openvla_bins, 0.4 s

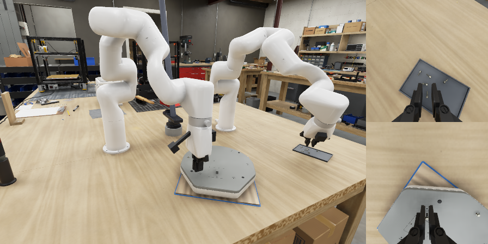R 52 144 681, -2 94 34, -43 -31 85, 6. L 606 92 929, 15 63 77, 96 11 -27, 17. Camera 456, 2 -94 -34

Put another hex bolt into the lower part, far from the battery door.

126 134 130 128 128 128 18 127 141 132 128 128 128 26
